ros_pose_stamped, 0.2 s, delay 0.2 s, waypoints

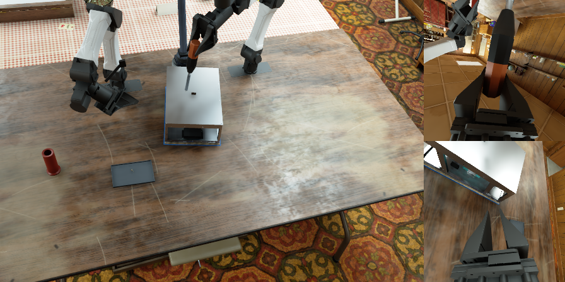R 306 -266 927, 24 73 -64, 80 21 55, 22. L 281 -50 1101, 56 -80 -23, 81 58 -5, 34. Camera 1401 -410 2071, -58 25 -78, 29 95 9
right_pose: {position: {x: 0.3060, y: -0.2662, z: 0.9269}, orientation: {x: -0.470, y: -0.774, z: -0.415, w: 0.094}}
right_gripper: {position: 0.0217}
left_pose: {position: {x: 0.2812, y: -0.0501, z: 1.1007}, orientation: {x: 0.345, y: 0.704, z: -0.301, w: 0.543}}
left_gripper: {position: 0.0338}

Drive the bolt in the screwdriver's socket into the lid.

right_pose: {position: {x: 0.3098, y: -0.2748, z: 0.8906}, orientation: {x: -0.551, y: -0.708, z: -0.403, w: 0.181}}
right_gripper: {position: 0.0157}
left_pose: {position: {x: 0.2932, y: -0.1289, z: 1.0710}, orientation: {x: 0.313, y: 0.654, z: -0.352, w: 0.593}}
left_gripper: {position: 0.0238}
